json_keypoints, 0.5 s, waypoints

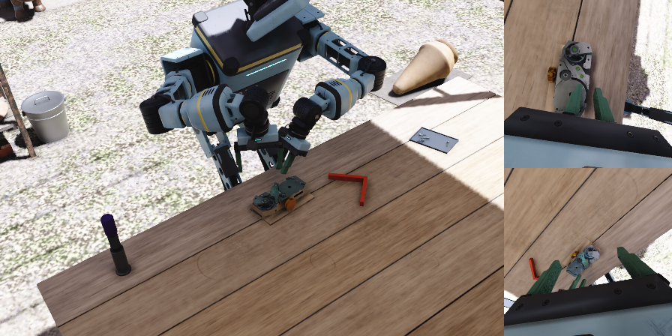R 556 -302 267, 0 0 -100, -51 -86 0, 104. L 437 -147 104, -2 -53 -85, -100 2 1, 22. Base. Camera 1666 -995 1288, -67 40 -62, 57 82 -8
{"right": {"points": [556.6, -301.7, 387.3, 587.4, -248.4, 267.2, 524.7, -355.0, 267.5]}, "left": {"points": [439.0, -82.8, 206.0, 415.6, -146.1, 104.6, 457.6, -147.0, 104.1]}, "base": [0.0, 0.0, 0.000]}

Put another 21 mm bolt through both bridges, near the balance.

{"right": {"points": [556.6, -301.4, 387.3, 587.4, -248.2, 267.1, 524.7, -354.8, 267.6]}, "left": {"points": [460.5, 22.1, 195.8, 448.1, -55.4, 102.7, 483.6, -36.0, 91.2]}}
